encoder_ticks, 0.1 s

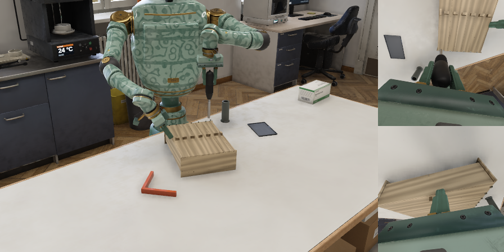R joints 66 17 -71 52 114 -80 -49, 568 -75 100, -4 51 -86, -100 -9 0, 0. L joints 83 33 -74 108 129 -128 115, 435 125 285, 0 0 -100, -8 -100 0, 35. Torso joints 368. Base. Camera 2092 -255 834, -90 16 -41, 17 99 0
2797,2244,1242,2638,3342,1139,1493,0,2993,2422,1209,3282,3515,590,3352,35,368,0,0,2048

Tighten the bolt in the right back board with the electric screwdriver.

2794,2240,1240,2631,3339,1141,1490,0,2994,2421,1210,3281,3517,590,3352,0,368,0,0,2048
